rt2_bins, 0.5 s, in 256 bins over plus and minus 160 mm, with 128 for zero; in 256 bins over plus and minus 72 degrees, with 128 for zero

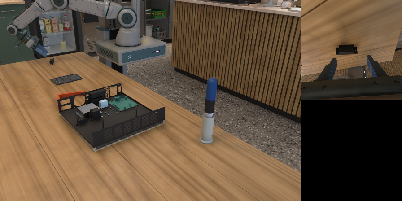R -286 -406 824, 25 63 -73, -93 37 0, 71. Base. Camera 1469 -868 1304, -72 54 -43, 59 80 0

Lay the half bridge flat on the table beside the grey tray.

0 138 130 116 136 125 122 92 128 128 128
